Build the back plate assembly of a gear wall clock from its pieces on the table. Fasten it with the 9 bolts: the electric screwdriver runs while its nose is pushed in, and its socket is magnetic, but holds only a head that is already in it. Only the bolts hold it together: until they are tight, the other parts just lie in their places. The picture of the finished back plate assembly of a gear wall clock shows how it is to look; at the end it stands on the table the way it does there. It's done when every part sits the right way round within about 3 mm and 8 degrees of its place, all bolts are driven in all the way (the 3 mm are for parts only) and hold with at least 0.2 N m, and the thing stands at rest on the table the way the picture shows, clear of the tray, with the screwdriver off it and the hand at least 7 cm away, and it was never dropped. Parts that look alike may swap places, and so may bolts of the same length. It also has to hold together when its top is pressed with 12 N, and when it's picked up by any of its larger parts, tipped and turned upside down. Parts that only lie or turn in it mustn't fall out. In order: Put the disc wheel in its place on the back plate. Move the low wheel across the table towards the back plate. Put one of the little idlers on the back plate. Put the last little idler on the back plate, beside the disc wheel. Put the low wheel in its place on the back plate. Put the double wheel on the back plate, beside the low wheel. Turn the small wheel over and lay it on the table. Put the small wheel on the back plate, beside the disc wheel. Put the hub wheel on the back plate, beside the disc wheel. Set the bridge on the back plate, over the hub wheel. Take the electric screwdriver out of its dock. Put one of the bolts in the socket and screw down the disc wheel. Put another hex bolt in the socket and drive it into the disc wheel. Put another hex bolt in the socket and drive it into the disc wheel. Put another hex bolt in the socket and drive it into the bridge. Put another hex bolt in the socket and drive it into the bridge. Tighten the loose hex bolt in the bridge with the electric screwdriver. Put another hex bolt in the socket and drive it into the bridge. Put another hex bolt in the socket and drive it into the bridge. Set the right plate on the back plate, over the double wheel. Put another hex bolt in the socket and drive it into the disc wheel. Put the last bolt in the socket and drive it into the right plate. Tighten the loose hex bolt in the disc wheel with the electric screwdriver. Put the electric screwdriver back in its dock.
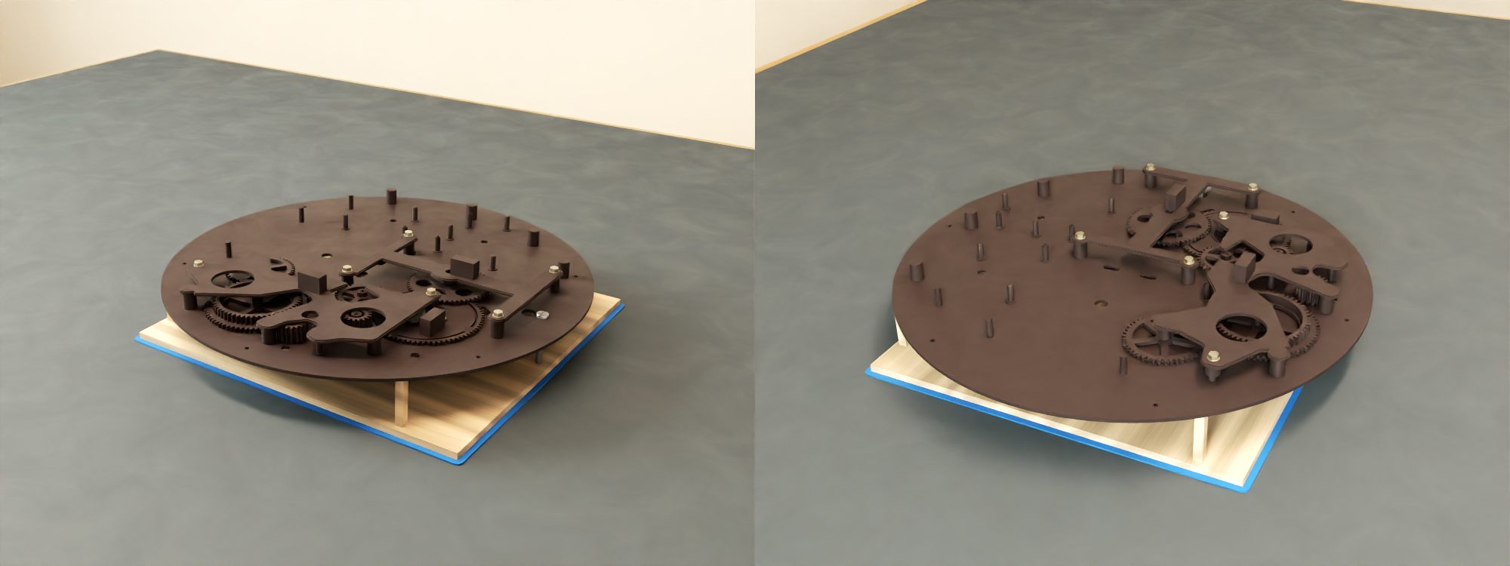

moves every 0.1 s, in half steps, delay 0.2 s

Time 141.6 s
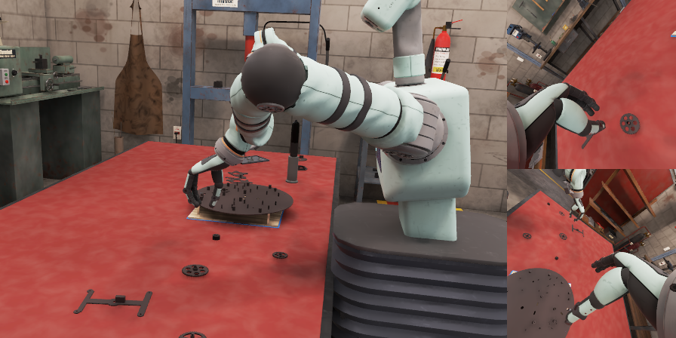C514 R500535607500600500440500420080t513490603i518589604m503590605e570528652 L481578493500600500598500482016t513476604i520447605m505447605e515505420

L510538407i500498501m500498501
L514538406
L514536406
L512538408
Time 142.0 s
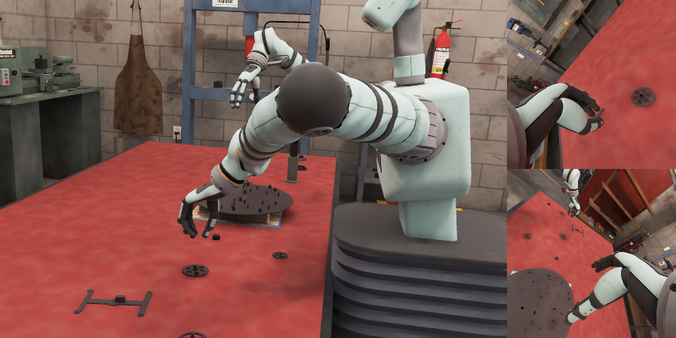C514 R500535607500600500440500420080t513490603i518589604m503590605e570528652 L482587472500600500598500482013t513473604i520447605m505448605e529510405

L509540413
L506538420
R502498500 L509536423
L510532429
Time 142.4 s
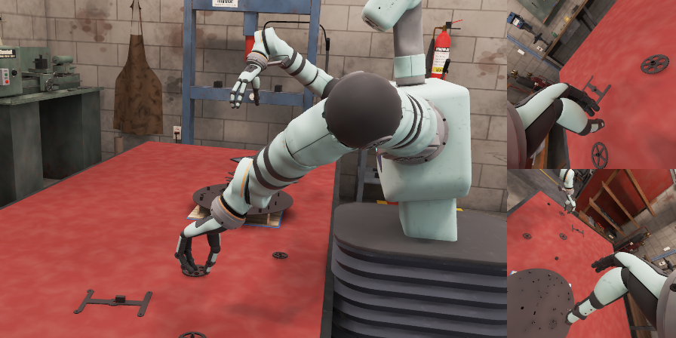C514 R500535607500600500440500420080t513490603i518589604m503590605e570528652 L484596453500600500598500482014t513474604i520447606m505447605e541510397

L508526440
L506526452
L506528466
L504528479
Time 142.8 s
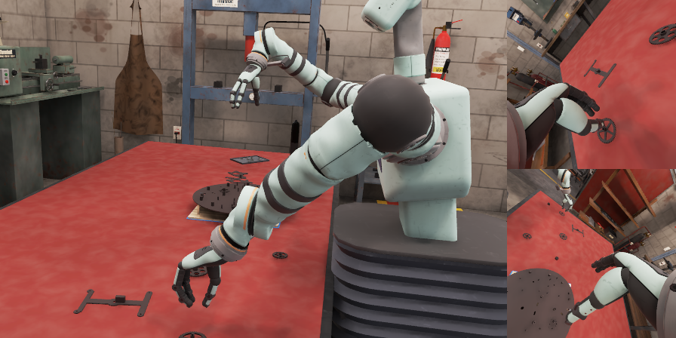C514 R500535607500600500440500420080t513490603i518589604m503590605e570528652 L486603440500600500598500482014t513474604i520447606m505447605e547511395

L503524491
L502516498e485506505
L502506500
hold
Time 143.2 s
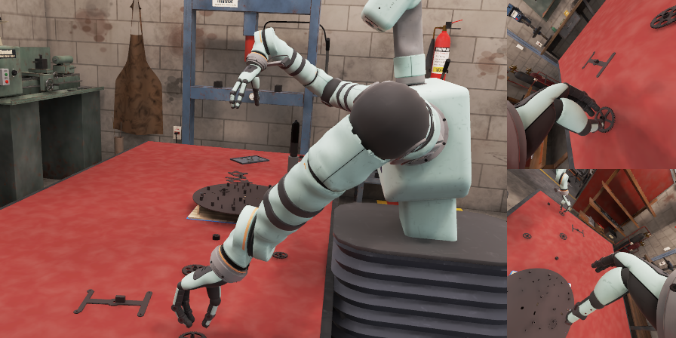C514 R500535607500600500440500420080t513490603i518589604m503590605e570528652 L486609437500600500598500482014t513474604i520447606m505447605e545512395

hold
hold
hold
hold
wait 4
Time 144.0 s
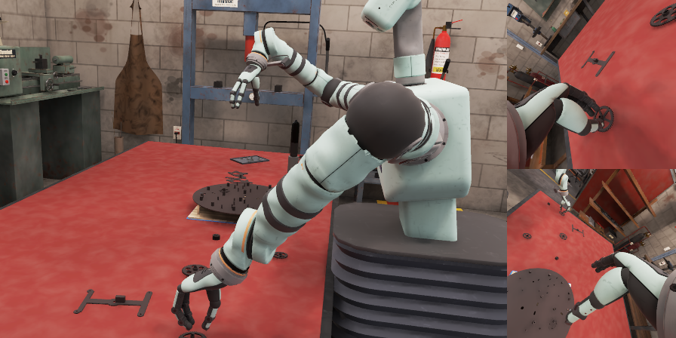C514 R500535607500600500440500420080t513490603i518589604m503590605e570528652 L486609437500600500598500482014t513474604i520447606m505447605e545513395

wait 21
L500500498
L495506497
L493512497500500502500
L493514497
L497514496
L500510500
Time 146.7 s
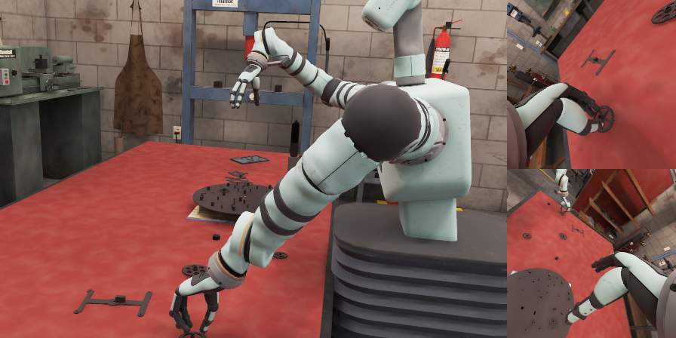C514 R500535607500600500440500420080t513490603i518589604m503590605e570528652 L485612436499600500598501482014t513474604i520447606m505447605e543514396

L502506500
hold
L502498500
Lt500498500i500503500m500502500
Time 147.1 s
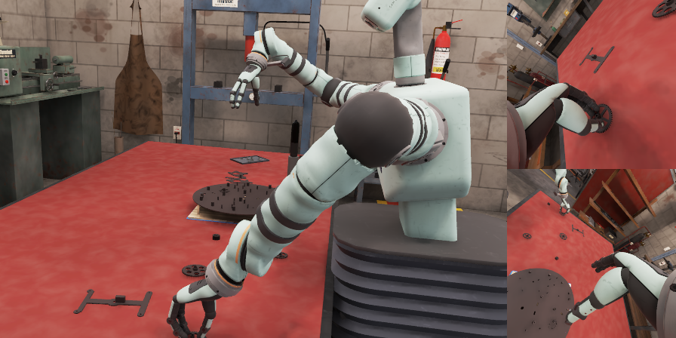C514 R500535607500600500440500420080t513490603i518589604m503590605e570528652 L484614436499600500598501482014t513474604i520447606m505447605e542516396

Lt500495500i500506500m500505500
Lm500505500
Lt500495500i500506500m500505500
Lt500496500i500506500m500505500
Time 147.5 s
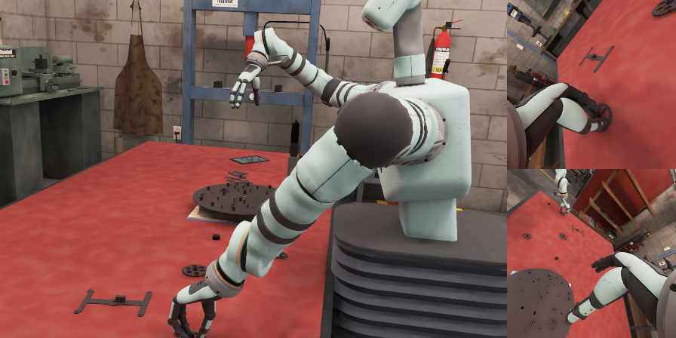C514 R500535607500600500440500420080t513490603i518589604m503590605e570528652 L484614436499600500598501482007t513471604i520452606m505451605e542516396

Lt500496500i500506500m500505500
Lt500499500i500503499m500501500
Lt500499499m500500499
hold
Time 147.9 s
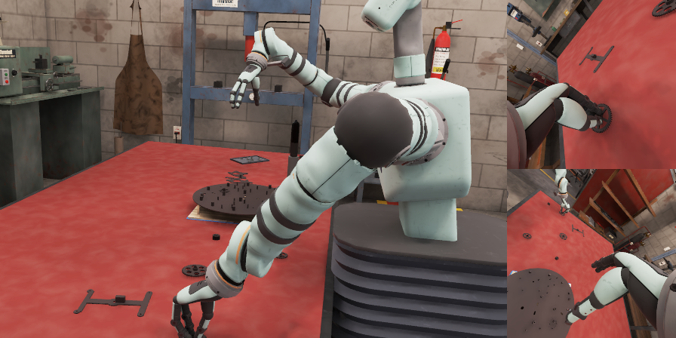C514 R500535607500600500440500420080t513490603i518589604m503590605e570528652 L484614436499600500598501482000t513468605i520456606m505456606e542516396

hold
hold
Li500502499
hold
hold
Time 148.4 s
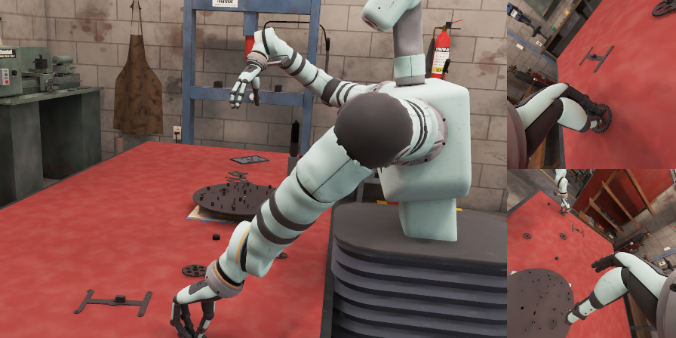C514 R500535607500600500440500420080t513490603i518589604m503590605e570528652 L484614436499600500598501482000t512469604i520456606m505455605e542516396

hold
L502496500
L502488500
L500480500
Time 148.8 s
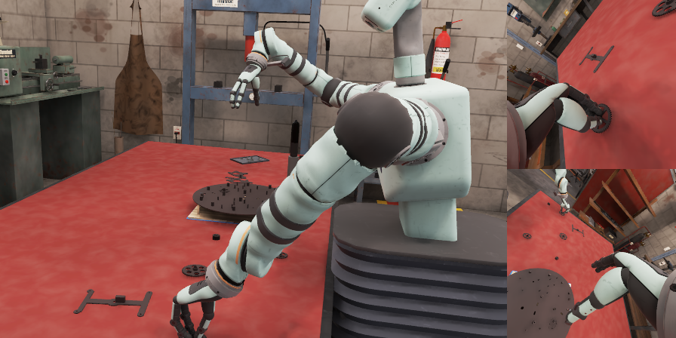C514 R500535607500600500440500420080t513490603i518589604m503590605e570528652 L484614436499600500598501482000t512469604i521457605m505455605e542516396

L500476500
L500476500
L500484500
hold
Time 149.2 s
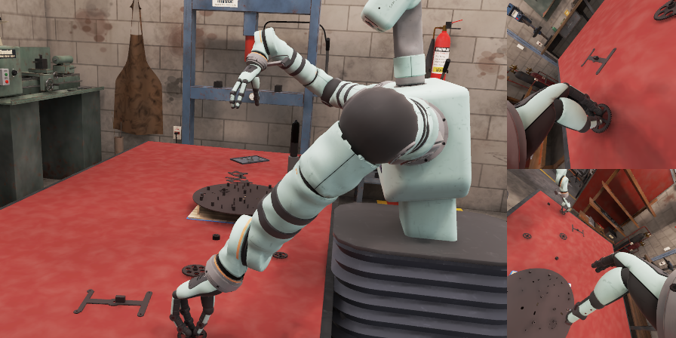C514 R500535607500600500440500420080t513490603i518589604m503590605e570528652 L484610436499600500598501483000t512469604i521457605m505455605e544513395

hold
hold
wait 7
Li499500500
hold
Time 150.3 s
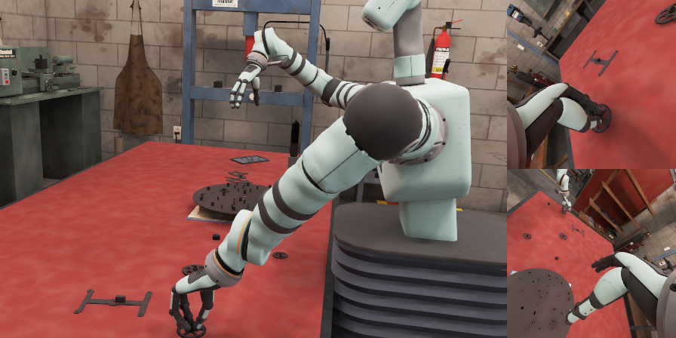C514 R500535607500600500440500420080t513490603i518589604m503590605e570528652 L484609436499600500598501482000t512469604i521457605m505455605e544513395

hold
Li500501500
hold
hold
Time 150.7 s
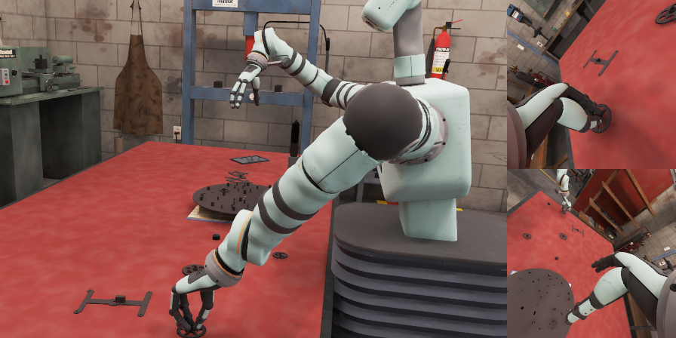C514 R500535607500600500440500420080t513490603i518589604m503590605e570528652 L484609436499600500598501482000t512469604i520456605m505455605e544513395

hold
hold
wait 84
Le505510495
Le513518492
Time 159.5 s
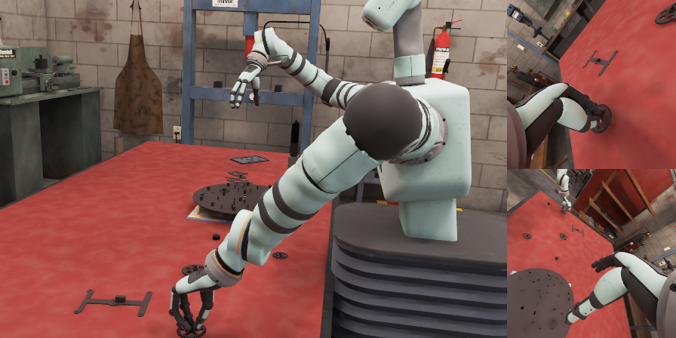C514 R500535607500600500440500420080t513490603i518589604m503590605e570528652 L484609436499600500598501482000t512469604i520456606m505455605e544513395

Le513518492
Le511518492
Le513516492
Le511520492
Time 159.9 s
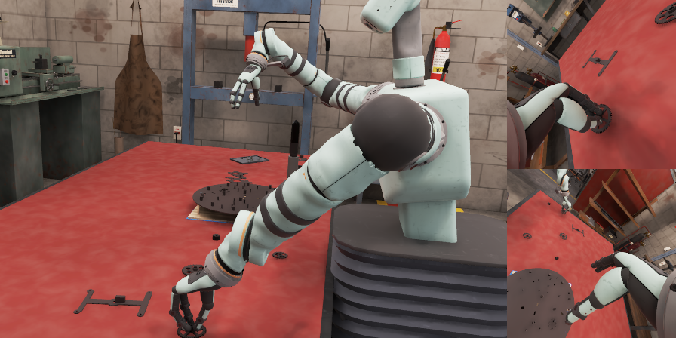C514 R500535607500600500440500420080t513490603i518589604m503590605e570528652 L484609436499600500598501482000t512469604i520456606m505455605e547516393

Le513522492
Le515524491
Le517530491
Re494506499 Le519530493
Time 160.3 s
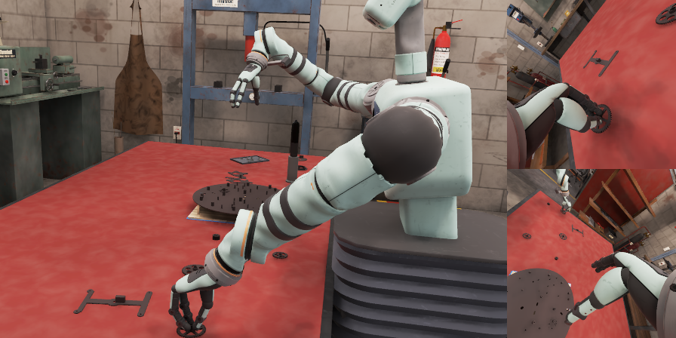C514 R500535607500600500440500420080t513490603i518589604m503590605e570527652 L484610436499600500598501482000t512469604i520457606m505455605e550521392

Le521538492
Re494506501 Le525544492
Le533554490
Le533570494
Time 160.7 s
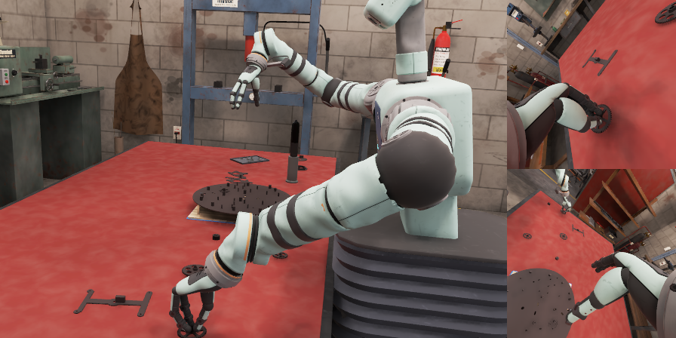C514 R500535607499600500440500420080t513490603i518589604m503590605e570527652 L483609435499600500598501482000t512468604i520457606m505455605e556528390

Le536568498
Le522550500
hold
hold
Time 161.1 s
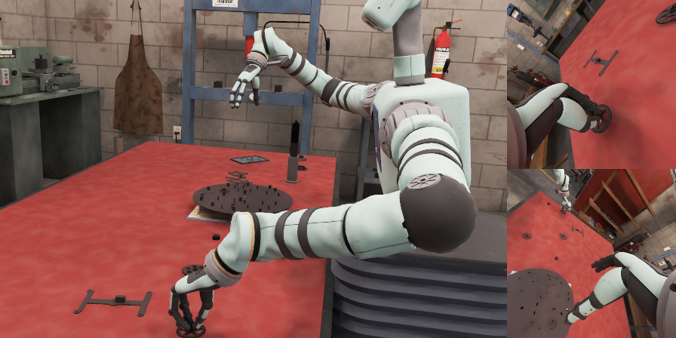C514 R500535607500600500440500420080t513490603i518589604m503590605e570528652 L484609435499600500598501483000t513468604i520457606m505455605e563541389

hold
hold
hold
hold
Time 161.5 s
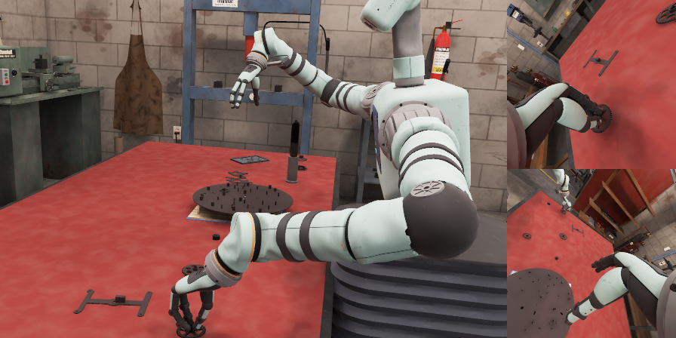C514 R500535607500600500440500420080t513490603i518589604m503590605e569528652 L484609435499600500598501483000t513468604i520457606m505455605e563541389

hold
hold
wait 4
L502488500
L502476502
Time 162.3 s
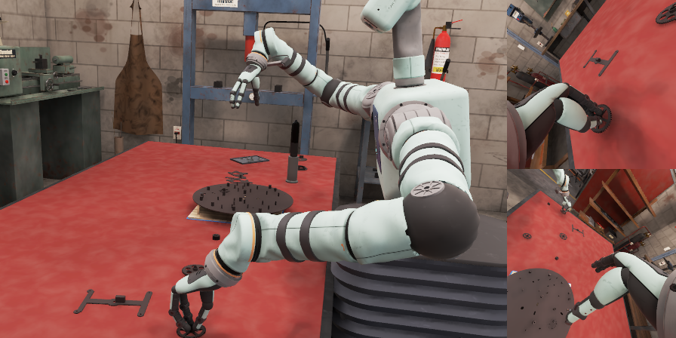C514 R500535607500600500440500420080t513490603i518589604m503590605e570528652 L484609436499600500598501483000t513468604i520457606m505455605e563541389

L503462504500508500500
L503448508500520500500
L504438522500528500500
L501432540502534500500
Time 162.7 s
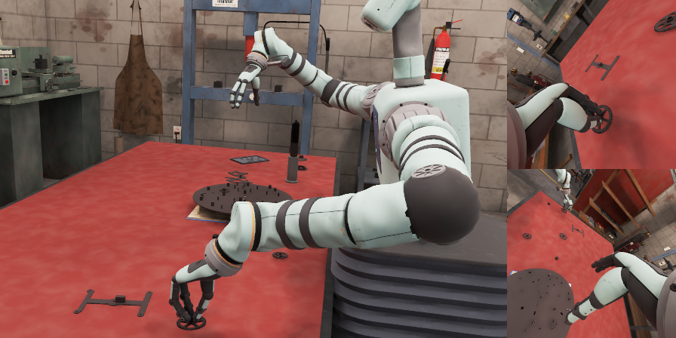C514 R500535607500600500440500420080t513490603i518589604m503590605e570528652 L484602436499600500597501475000t513468604i520457605m505455605e561531388

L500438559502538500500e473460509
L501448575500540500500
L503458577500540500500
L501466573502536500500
